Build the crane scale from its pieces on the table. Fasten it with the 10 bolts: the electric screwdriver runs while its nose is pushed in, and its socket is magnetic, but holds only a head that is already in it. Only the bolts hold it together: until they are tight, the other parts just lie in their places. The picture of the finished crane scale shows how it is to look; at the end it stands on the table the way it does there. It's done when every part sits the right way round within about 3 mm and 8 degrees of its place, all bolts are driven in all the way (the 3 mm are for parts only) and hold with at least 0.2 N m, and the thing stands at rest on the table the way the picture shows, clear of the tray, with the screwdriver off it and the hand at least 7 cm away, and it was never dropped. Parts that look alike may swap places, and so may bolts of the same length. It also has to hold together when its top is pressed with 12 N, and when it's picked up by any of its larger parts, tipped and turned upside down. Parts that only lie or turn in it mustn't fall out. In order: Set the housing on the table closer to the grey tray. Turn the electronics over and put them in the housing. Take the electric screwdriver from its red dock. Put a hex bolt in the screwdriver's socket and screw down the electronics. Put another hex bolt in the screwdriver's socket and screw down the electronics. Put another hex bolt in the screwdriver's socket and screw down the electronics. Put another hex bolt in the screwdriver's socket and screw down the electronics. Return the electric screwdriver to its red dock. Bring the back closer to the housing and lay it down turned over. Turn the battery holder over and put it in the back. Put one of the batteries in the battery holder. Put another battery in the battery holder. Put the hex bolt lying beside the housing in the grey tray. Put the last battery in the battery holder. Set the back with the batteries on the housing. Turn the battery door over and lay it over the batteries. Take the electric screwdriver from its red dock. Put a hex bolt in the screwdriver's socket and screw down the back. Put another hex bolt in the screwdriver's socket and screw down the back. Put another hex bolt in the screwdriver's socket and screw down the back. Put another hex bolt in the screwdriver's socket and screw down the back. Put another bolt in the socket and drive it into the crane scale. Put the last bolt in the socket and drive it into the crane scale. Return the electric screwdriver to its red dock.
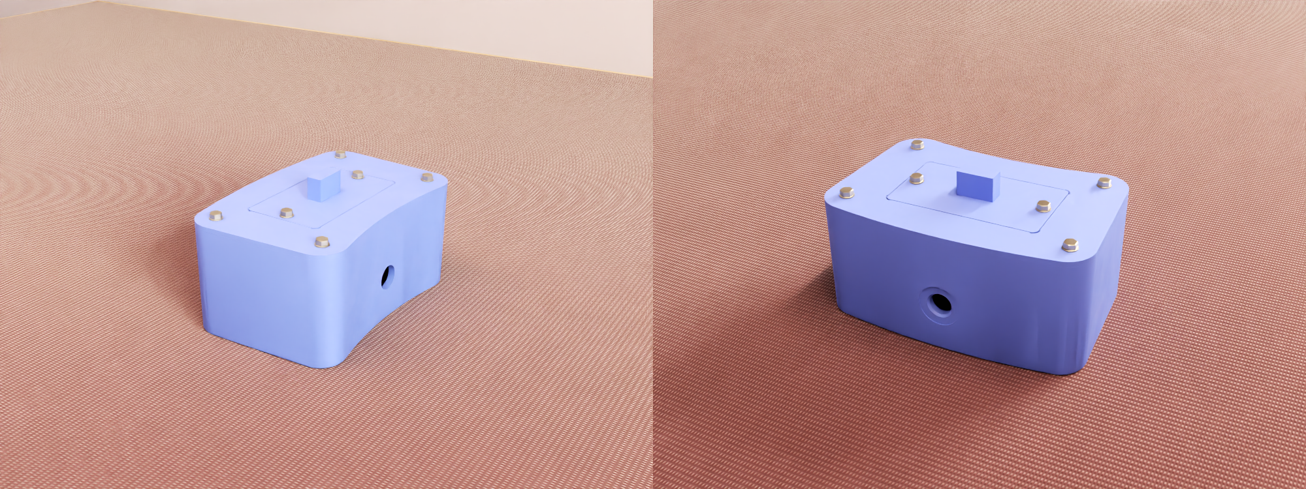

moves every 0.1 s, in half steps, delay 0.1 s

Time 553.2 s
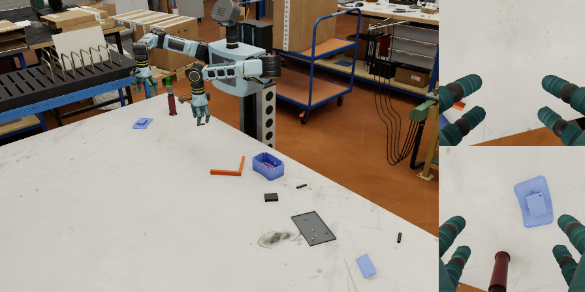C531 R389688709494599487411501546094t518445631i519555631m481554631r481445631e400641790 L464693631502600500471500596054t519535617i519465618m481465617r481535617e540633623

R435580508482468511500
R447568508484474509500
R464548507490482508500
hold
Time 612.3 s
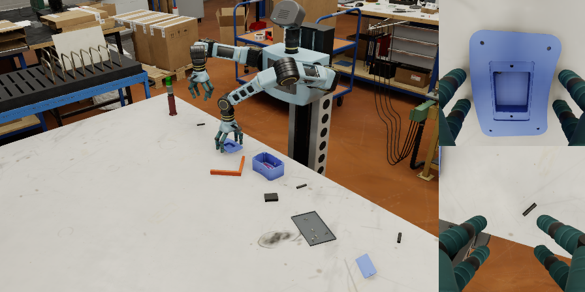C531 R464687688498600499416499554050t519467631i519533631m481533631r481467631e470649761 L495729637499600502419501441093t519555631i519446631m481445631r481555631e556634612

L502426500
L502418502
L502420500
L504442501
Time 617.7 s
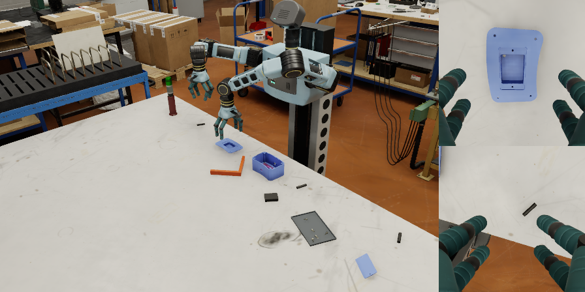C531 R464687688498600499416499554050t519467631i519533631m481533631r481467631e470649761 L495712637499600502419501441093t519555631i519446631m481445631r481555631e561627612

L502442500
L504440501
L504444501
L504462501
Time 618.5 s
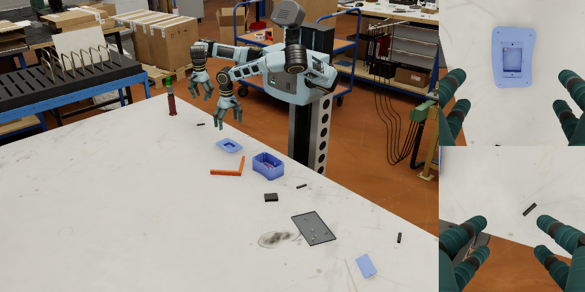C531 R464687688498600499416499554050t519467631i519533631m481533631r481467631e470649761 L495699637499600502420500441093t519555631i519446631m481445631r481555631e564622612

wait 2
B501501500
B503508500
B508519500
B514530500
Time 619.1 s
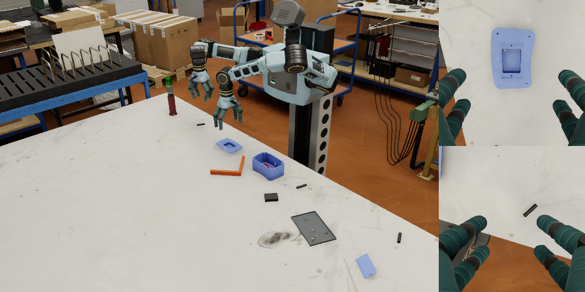C531 R464687687498600499416499554050t519467631i519533631m481533631r481467631e470649760 L495699635500600501419500441093t519555631i519446631m481445631r481555631e564622611

L506500491 B519540501
L503500494502500500500 B522549501
B525555501
B526559500
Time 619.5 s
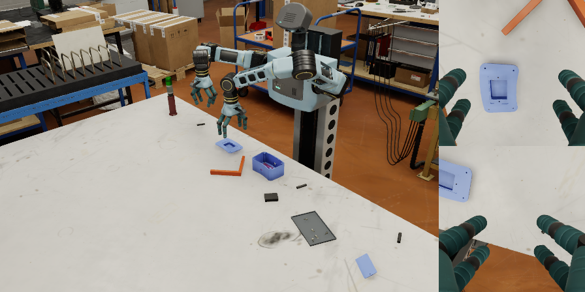C531 R469687666498600499416499554050t519467631i519533631m481533631r481467631e474649742 L500700615499600502420501441093t519555631i519446631m481445631r481555631e569622593

B527560500
B526558501
B524553501
B521547501
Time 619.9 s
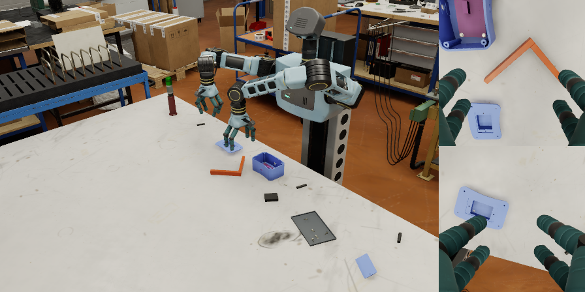C531 R476687639498600499415499553050t519467631i519533631m481533631r481467631e480649716 L507699588499600502420501440093t519555631i519446631m481445631r481555631e575622567

B518538500
B513528500
B507516500
hold
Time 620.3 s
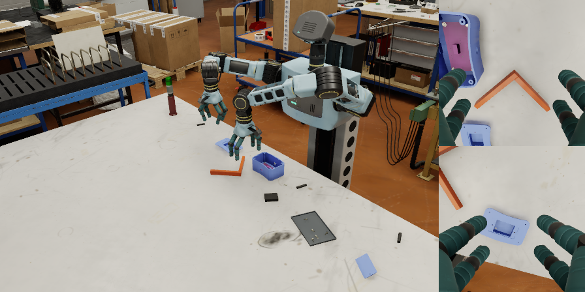C531 R480687623498600499415499553050t519467631i519533631m481533631r481467631e485649698 L510700571499600503420501440093t519555631i519446631m481445631r481555631e579622549

hold
hold
hold
hold
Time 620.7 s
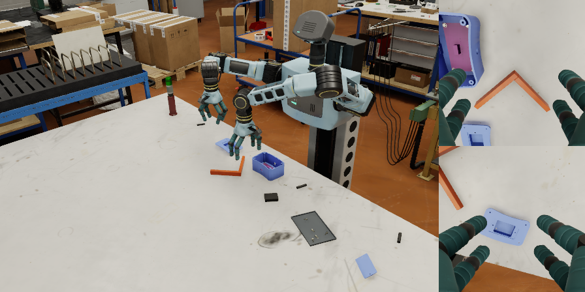C531 R480687624498600499415499553050t519467631i519533631m481533631r481467631e485649697 L510699572499600502420501440093t519555631i519446631m481445631r481555631e580622547

hold
hold
hold
hold
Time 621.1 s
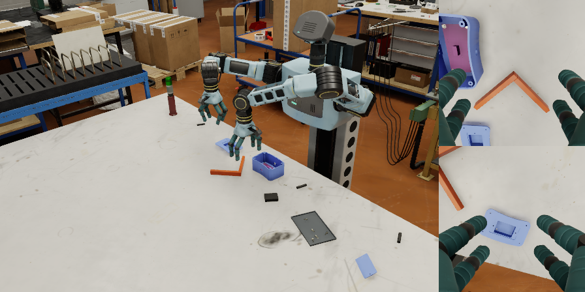C531 R480687623498600499415499553050t519467631i519533631m481533631r481467631e485649696 L510699572499600502420501440093t519555631i519446631m481445631r481555631e580622547

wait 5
L505500495500496500500t500492500i500507500m500507500r500492500
L516506481499484496500t500498501i500503501m500503501r500496501
L530512463498468491500t500494501i500509501m500509501r500491501
L547524438497448485500t500495501i500509501m500509501r500491501
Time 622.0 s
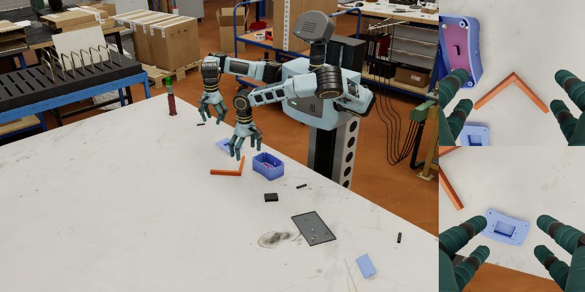C531 R480687623498600499415499553050t519467631i519533631m481533631r481467631e485649696 L511700572499600502420501440087t519551631i519448631m481448631r481552631e580622547

L561532416495432483500t500494500i500508500e525510464
L570540400492422478500t500496500i500505500m500505500r500494500e533528447
L576544392490418478500t500496499i500505499m500505499r500495499e537546434
L580542393486416477500t500495499i500505499m500505499r500495499e540558430
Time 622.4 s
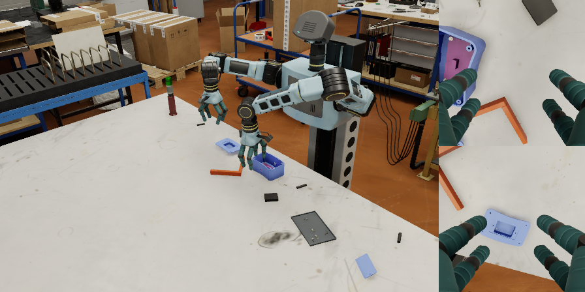C531 R480687623498600499415499553050t519467631i519533631m481533631r481467631e485649696 L519704559508600501446505416072t519546632i519457632m481457632r481543632e584623542

L577536399484418477500t500495499i500506499m500506499r500494499e540554439
L568530413486430479500t500501500i500497500m500497500r500503500e534546452
L554524431489444484500t500502500m500496500r500505500e525538466
L533516457492466490500
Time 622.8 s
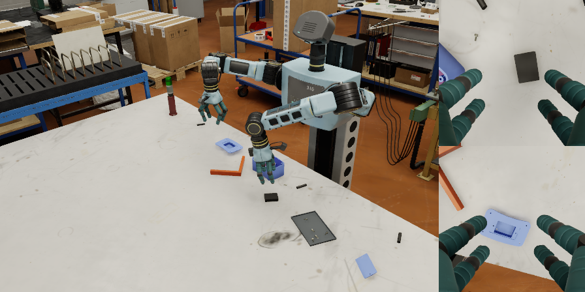C531 R480687623498600499415499553050t519467631i519533631m481533631r481467631e485649696 L531710543520598501488503401063t519541631i519462631m481461631r481538631e591631531

L518508479495482495500
hold
hold
L502500500
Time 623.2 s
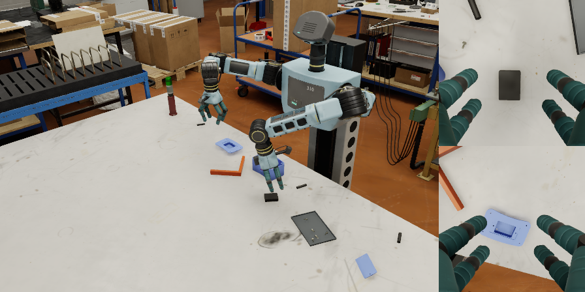C531 R480687623498600499415499553050t519467631i519533631m481533631r481467631e485649696 L535713537524597501504500400070t519543631i519457632m481458631r481543631e593634529

hold
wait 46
L502504502499500504500t500493500i500506500m500507500r500493500
L495520503499500518500t500498500i500502500m500502500r500497500
L493540507500502533500t500494500i500509500m500509500r500490500e538522471
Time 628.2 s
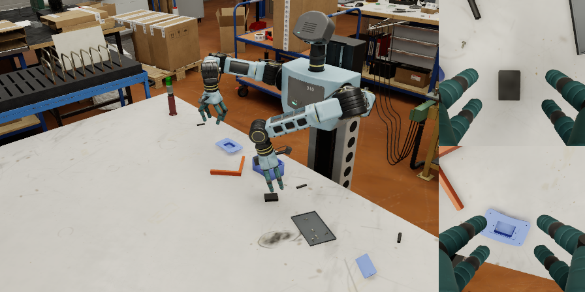C531 R480687623498600499415499553050t519467631i519533631m481533631r481467631e485649696 L535713538523597500504499400064t519540631i519459632m481460631r481540631e593634529

L490560508500502541500t500489499i500516498m500516498r500483498e548538462
L492570509500502541500t500486499i500520497m500520497r500480497
L497572506499500528500t500485498i500519496m500520496r500481496
L501564504t500502501i500496501m500495501r500506501
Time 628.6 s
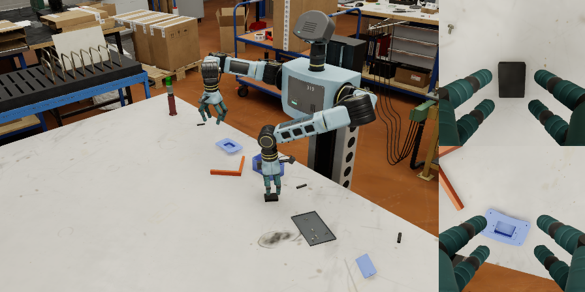C531 R480687623498600499415499553050t519467631i519533631m481533631r481467631e485649696 L533723539503600500503500400037t519528630i519475630m481476630r481524629e599638524

L504546503i500490502
L502526500
L502512500
L500508500
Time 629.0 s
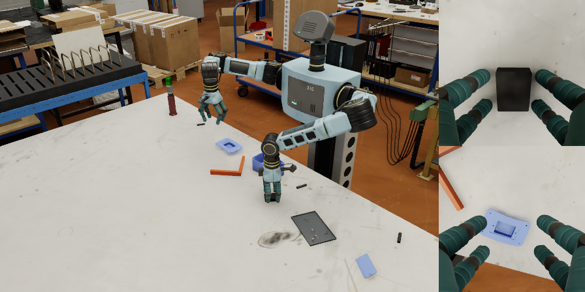C531 R480687623498600499415499553050t519467631i519533631m481533631r481467631e485649696 L533730539499600499503499400046t519532631i519469631m481469631r481531631e600642523

hold
hold
hold
Lt500492500i500507500m500507500r500493500
Lt500488500i500512500m500512500r500488500
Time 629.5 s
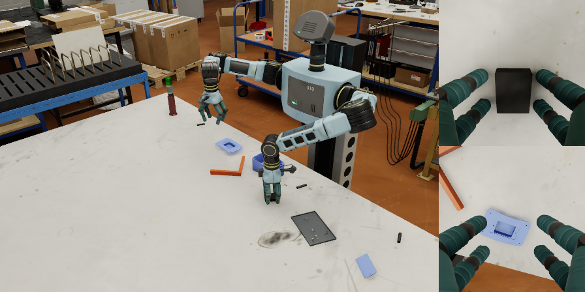C531 R480687623498600499415499553050t519467631i519533631m481533631r481467631e485649696 L533731539499600499503499400047t519532631i519468631m481468631r481532631e600643523

Lt500487500i500512500m500512500r500488500
Lt500494500i500506500m500505500r500493500
Lt500497499i500506499m500504499r500496499
Lt500493497i500513496m500512496r500490497
Lt500488495i500520493m500519493r500483494
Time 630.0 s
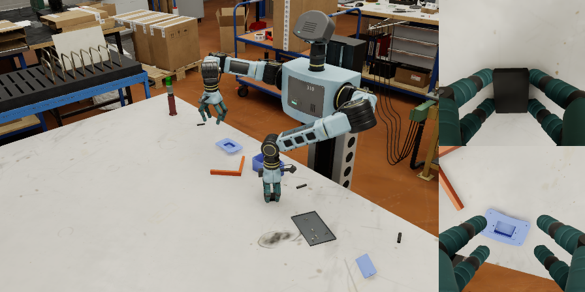C531 R480687623498600499415499553050t519467631i519533631m481533631r481467631e485649696 L533731539499600499503499400032t519523632i519474632m481475632r481524632e600643523

Lt500487495i500521492m500519493r500482493
Li500520493m500518494
Lt500488496
Lr500483494
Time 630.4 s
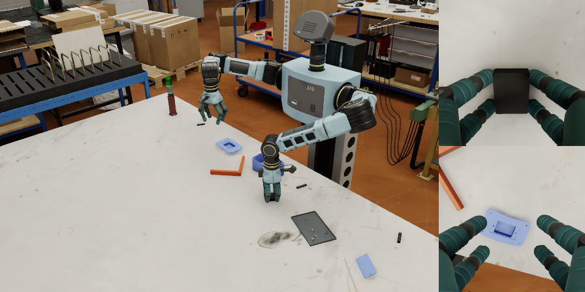C531 R480687623498600499415499553050t519467631i519533631m481533631r481467631e485649696 L533731539499600499503499400030t519522631i519476631m481476631r481523631e600643523

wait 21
L502496500
L502480498
R502498498498502498500t500499500i500501500m500501500r500499500 L504456499
R507498493492512486500 L504426499
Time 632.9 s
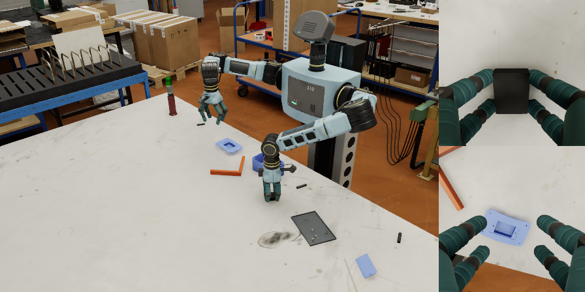C531 R480687623498600499415499553050t519467631i519533631m481533631r481467631e485649696 L533729539499600499503499400030t519522631i519476631m481476631r481523631e600642523

R513496486483524470500t500497500i500502500m500503500r500498500 L504404503
R517498477474538454500i500502500 L505390505
R520498469468548443500t500497500i500503500m500504500r500497500 L504386509504500503500
R523500466464552434500 L500396512513500509500
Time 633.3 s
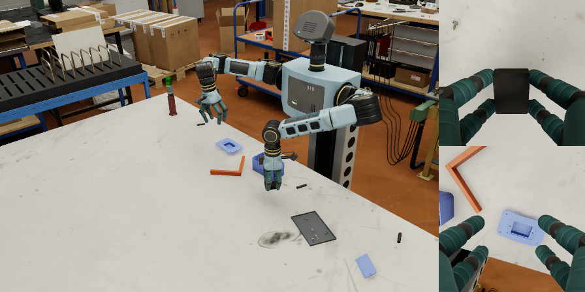C531 R482687620514598489425518564054t519465631i519535631m481535631r481465631e485651698 L533714539498600499503499400030t519522631i519476631m481476631r481523631e604637523

R523500466462556432500t500497500i500504500m500503500r500496500 L492412519527498517500t500489497m500518494
R523500464460556431500i500503500 L486434528545498529500
R523500464463556430500 L483452533561496540500
R526500462468550424500 L482464541572496551500e577560472
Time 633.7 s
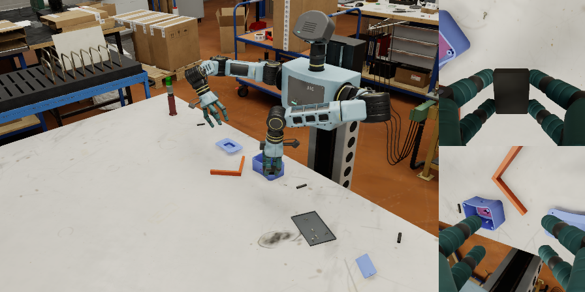C531 R486686614541583462460554574061t519462631i519538631m481538631r481462631e487656703 L532701543488598515503515401030t519522631i519476631m481476631r481523631e611635522

R528502463475540420500 L481468545577494554500
R528502461480532413500 L479470547579494556500
R528502461483526409500 L479472547579494556500
R526504460483522407500 L478474549581494556500
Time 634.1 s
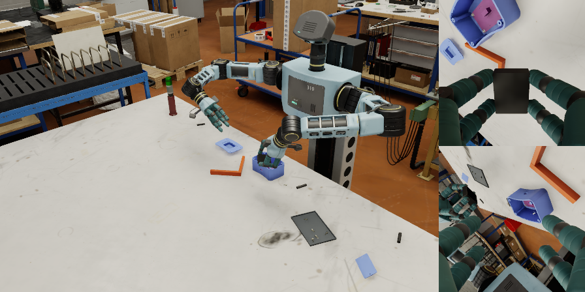C531 R491686607561553441505572570061t519461631i519539631m481538630r481461631e488662708 L528696551462577551495554416030t519522631i519476631m481476631r481523631e623645518

R526504462483520407500 L482472551581494556500
R528506463484518405500e499546485 L480474551581492556500
R530504461485518409500 L478478553577492554500
R540500451487516428500 L471482557567492545500
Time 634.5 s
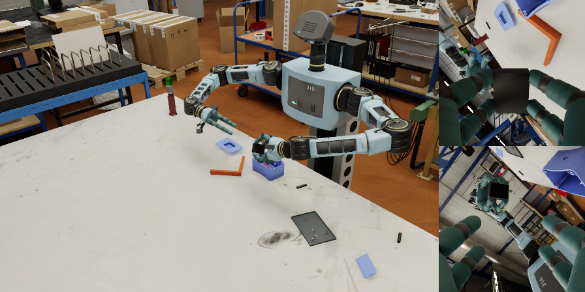C531 R495685600571513431548564561061t519461631i519539631m481538630r481461631e488669706 L524690560443534575476581446030t519522631i519476631m481476631r481523631e630659517

R550496440491510451500 L464486560552492537500e471568504
R555492439495506473500 L462492560534494523500
R551492445 L465496554
R537494464 L476498538
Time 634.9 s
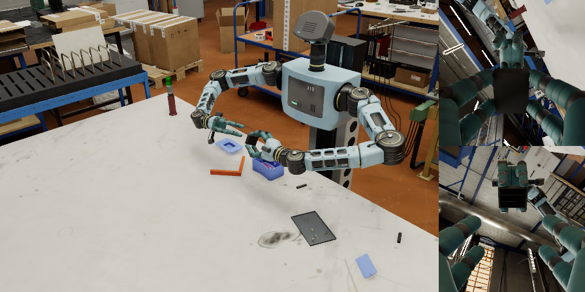C531 R501684591568490427567550555061t519461631i519539631m481538631r481461631e488674702 L518687570438502578462587468030t519522631i519476631m481476631r481523631e627670517

R522496482 L487498524i500520493
hold
hold
hold
